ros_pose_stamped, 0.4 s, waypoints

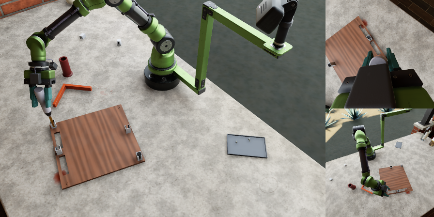R 542 -18 164, 37 44 -82, 76 -65 0, 39. Camera 659 857 970, -41 -54 -74, -79 61 0
pose: {position: {x: 0.5423, y: -0.0180, z: 0.1641}, orientation: {x: -0.865, y: -0.401, z: -0.275, w: 0.128}}
gripper: {position: 0.0391}

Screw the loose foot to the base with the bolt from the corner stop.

pose: {position: {x: 0.5423, y: -0.0180, z: 0.1588}, orientation: {x: -0.864, y: -0.401, z: -0.276, w: 0.128}}
gripper: {position: 0.0001}
